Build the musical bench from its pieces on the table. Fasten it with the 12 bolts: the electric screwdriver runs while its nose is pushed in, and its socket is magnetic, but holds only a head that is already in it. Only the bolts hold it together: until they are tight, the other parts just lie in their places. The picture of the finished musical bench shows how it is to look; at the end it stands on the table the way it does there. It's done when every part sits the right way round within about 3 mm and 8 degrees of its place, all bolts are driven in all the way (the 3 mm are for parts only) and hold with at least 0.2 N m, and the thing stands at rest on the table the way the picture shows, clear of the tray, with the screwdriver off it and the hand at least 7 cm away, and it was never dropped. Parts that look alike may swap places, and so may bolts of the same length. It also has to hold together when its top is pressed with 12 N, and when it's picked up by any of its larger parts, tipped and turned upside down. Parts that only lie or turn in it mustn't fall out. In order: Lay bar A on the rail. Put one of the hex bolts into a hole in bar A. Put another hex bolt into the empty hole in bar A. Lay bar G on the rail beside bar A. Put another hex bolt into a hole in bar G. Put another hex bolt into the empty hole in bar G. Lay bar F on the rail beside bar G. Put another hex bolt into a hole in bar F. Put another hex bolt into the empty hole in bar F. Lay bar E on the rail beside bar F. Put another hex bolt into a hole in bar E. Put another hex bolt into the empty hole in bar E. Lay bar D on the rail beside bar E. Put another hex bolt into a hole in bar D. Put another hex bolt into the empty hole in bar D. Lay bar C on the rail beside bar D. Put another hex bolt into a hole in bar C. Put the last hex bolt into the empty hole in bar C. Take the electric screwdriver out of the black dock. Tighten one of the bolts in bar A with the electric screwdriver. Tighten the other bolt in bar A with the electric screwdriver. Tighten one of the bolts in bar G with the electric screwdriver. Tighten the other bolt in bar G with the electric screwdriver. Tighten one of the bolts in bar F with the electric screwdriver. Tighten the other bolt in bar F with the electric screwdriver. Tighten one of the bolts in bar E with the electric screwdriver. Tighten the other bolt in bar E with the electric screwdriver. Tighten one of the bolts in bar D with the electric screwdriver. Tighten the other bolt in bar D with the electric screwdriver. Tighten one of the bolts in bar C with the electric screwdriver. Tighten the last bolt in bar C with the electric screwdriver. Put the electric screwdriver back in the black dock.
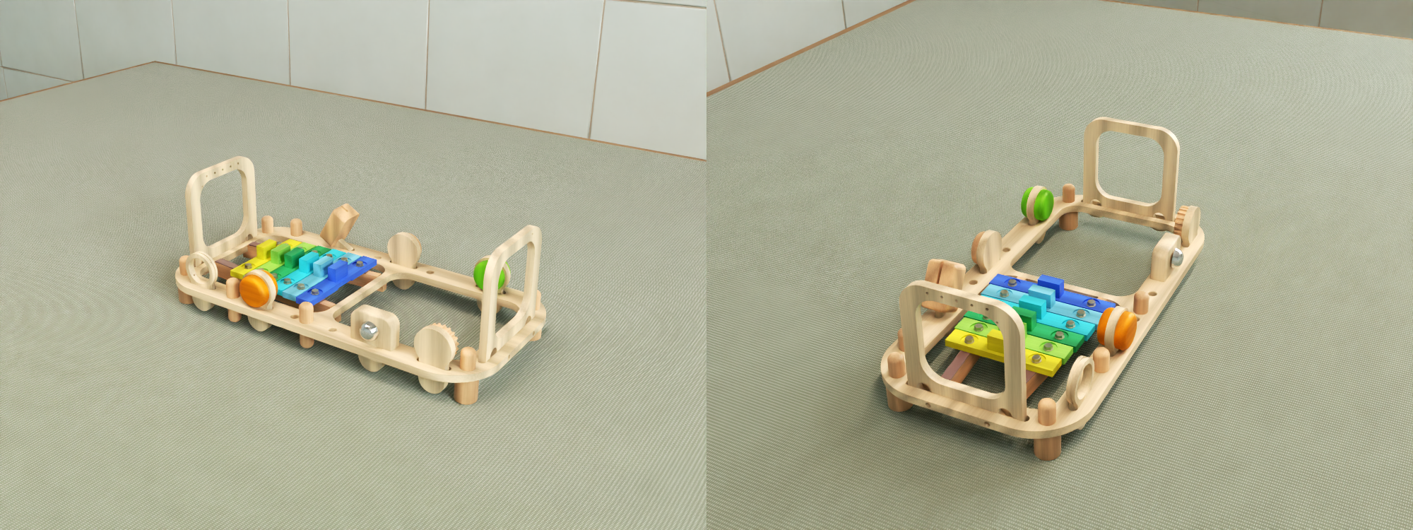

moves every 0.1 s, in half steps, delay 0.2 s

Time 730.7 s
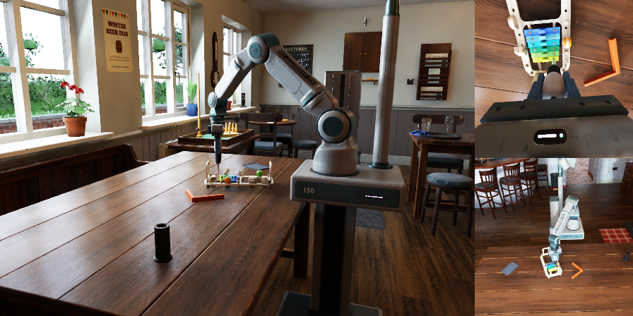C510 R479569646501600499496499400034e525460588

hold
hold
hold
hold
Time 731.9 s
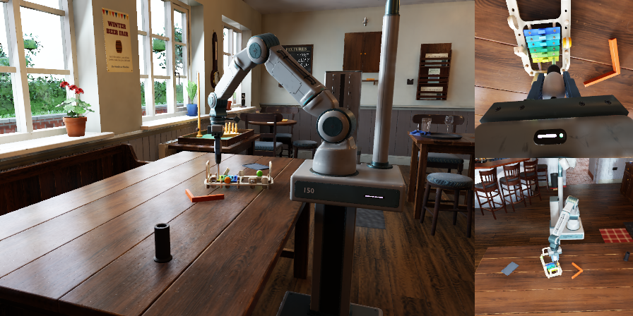C510 R479569646501600499496499400034e525460589

hold
R501508498
hold
hold
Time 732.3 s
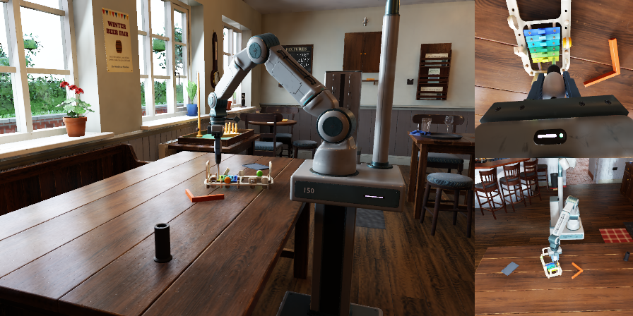C510 R479569646501600499496499400034e525460588

hold
hold
hold
hold
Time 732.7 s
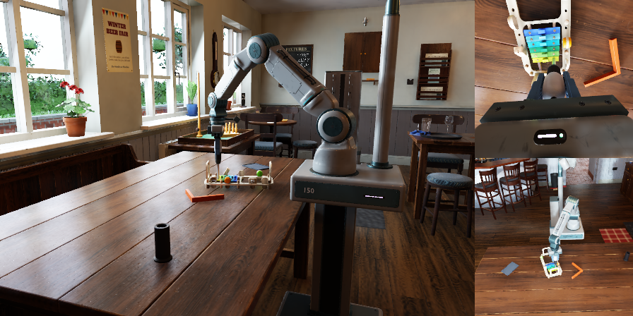C510 R479569646501600499496499400034e525460588

hold
hold
hold
hold
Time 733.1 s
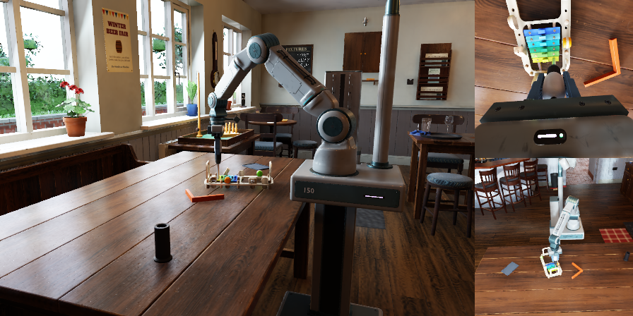C510 R479569646501600499496499400034e525460588

R500502500
R500496500
R499496502498500499500
R500498504496500500500
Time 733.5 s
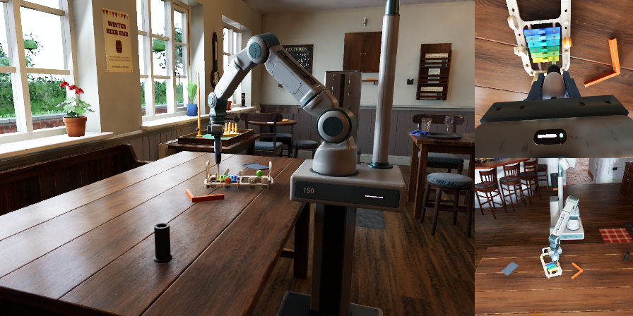C510 R479568646501600499496499400034e525460588

R499496513489500500500
R500496522480500501500
R500500532473500503500
R502504539467502502500
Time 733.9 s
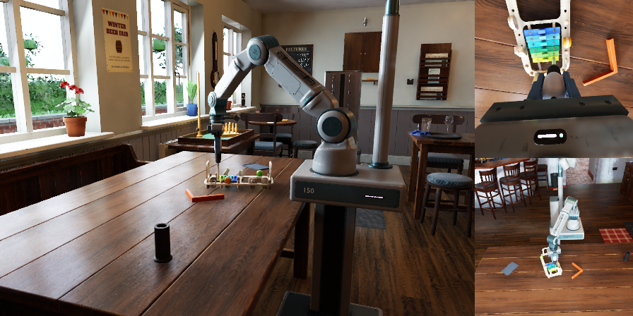C510 R479568647501600493496493400034e525461591

R504506540465502502500
R502510539467500502500
R501510530476500501500
R500508522485500501500
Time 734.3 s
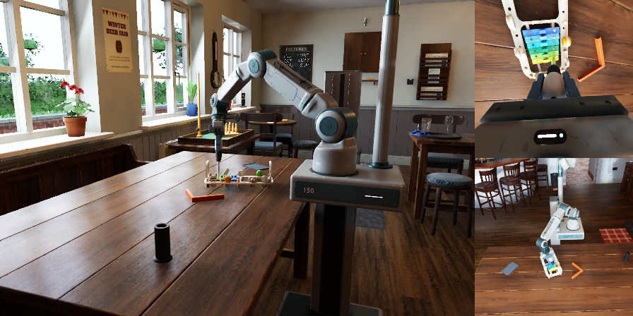C510 R480568655500594467496467406034e526472606

R499498508491500501500
R503490503497500501500
R503480497506500500500
R503472493515500499500
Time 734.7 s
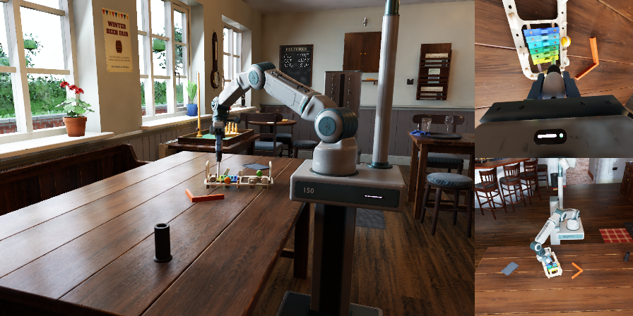C510 R480569658499590457496457410034e526483616

R502472488526500499500
R504474491533500498500
R506480496536500497500
R507486503535500498500
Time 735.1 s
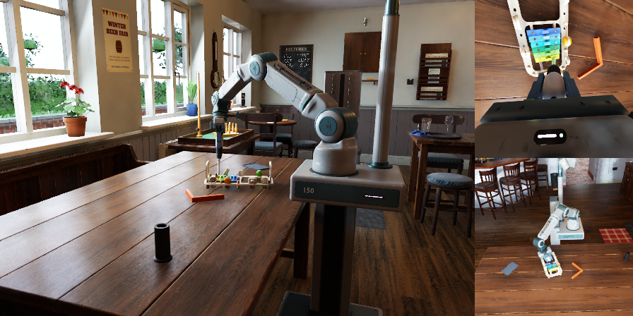C510 R480565657499595470496470405034e527474610

R506496507530500499500
R504502506524500499500
R502506505515500499500
R503506503507500498500
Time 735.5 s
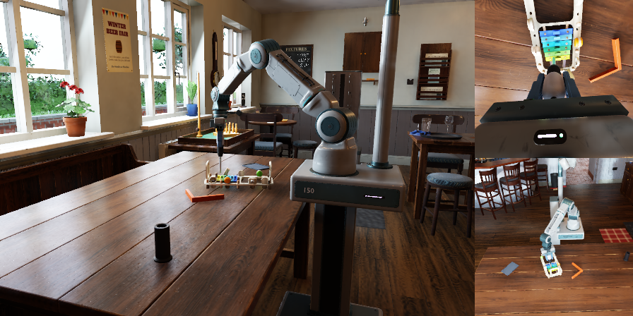C510 R482563658501600495496495400034e527463596

R503502503503500499500
hold
hold
hold
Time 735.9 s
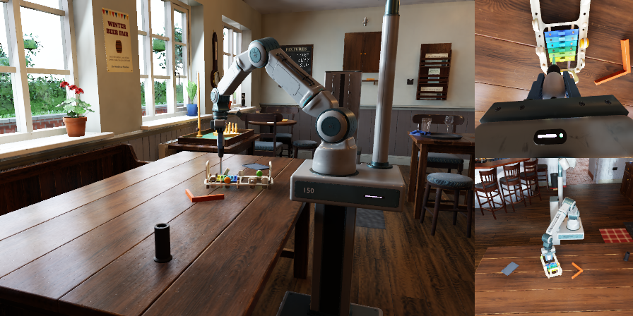C510 R482564659501600499496499400034e526463595

hold
hold
hold
hold
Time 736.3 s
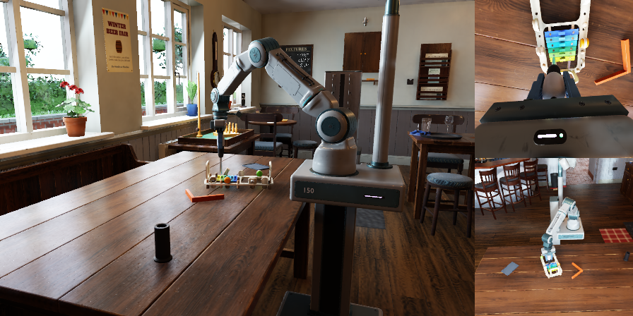C510 R482564659501600499496499400034e526463595

hold
hold
hold
hold
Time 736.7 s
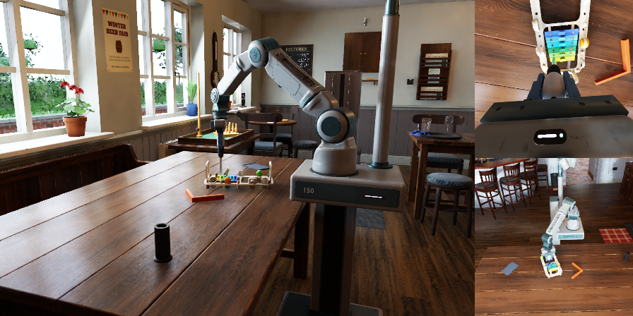C510 R482564659501600499496499400034e526463595

hold
hold
hold
hold
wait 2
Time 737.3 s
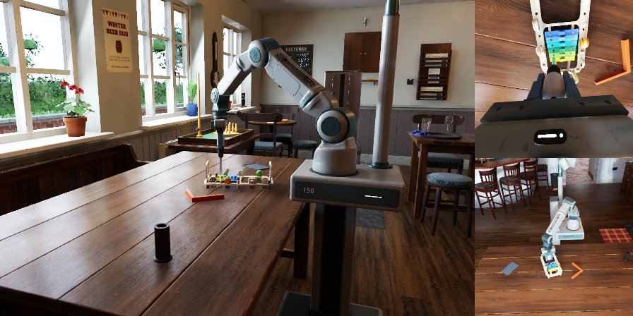C510 R482564659501600499496499400034e526463595

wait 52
R501500498
R505502498
R507504498
R507504498
R507504498
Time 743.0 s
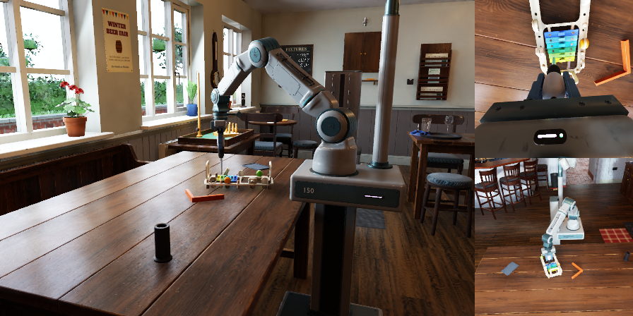C510 R483565659501600499496499400034e526463595

hold
R504502500
R503502499
R500504500
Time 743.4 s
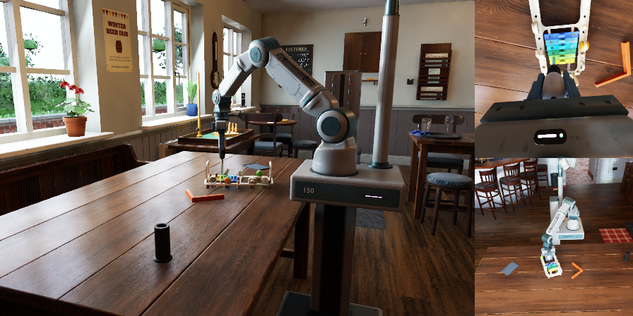C510 R484566658501600499496499400034e527462595

R500502500
R500502500
R502504501
hold
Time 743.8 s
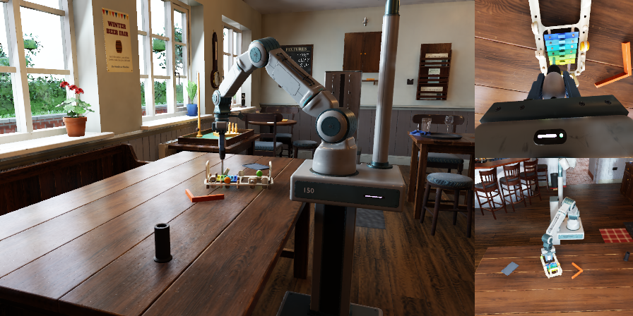C510 R484567658501600499496499400034e526463595

R502506501
hold
R502508501
hold
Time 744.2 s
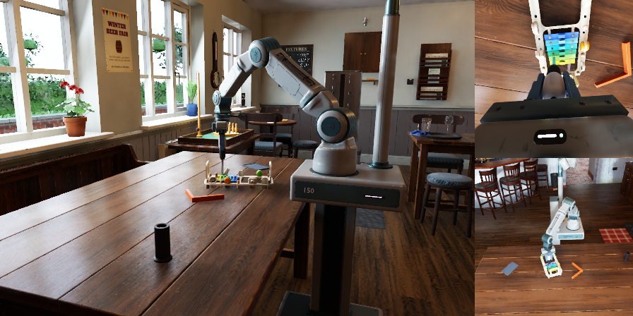C510 R484567659501600499496499400034e526463596

hold
hold
R503508499
R501508498500500500500
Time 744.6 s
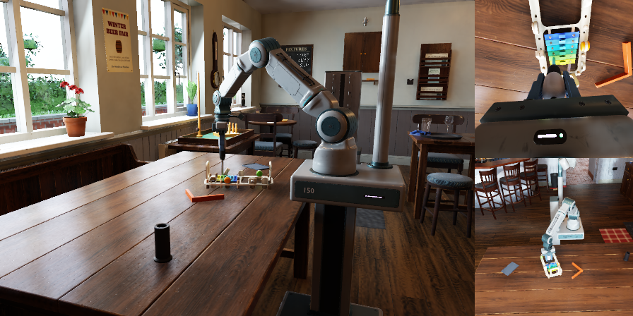C510 R484567659501600499496499400034e526463596

hold
R500506500
hold
hold
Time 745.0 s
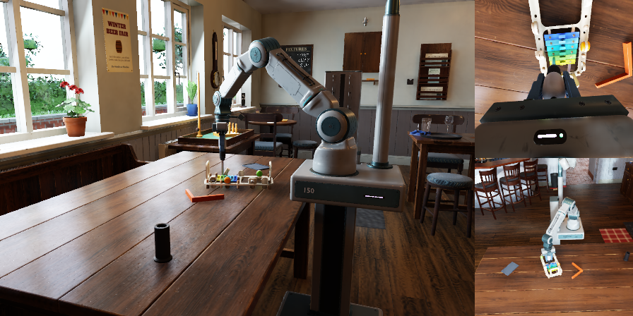C510 R484568659501600499496499400034e526463596

R500506500
hold
hold
R500508500
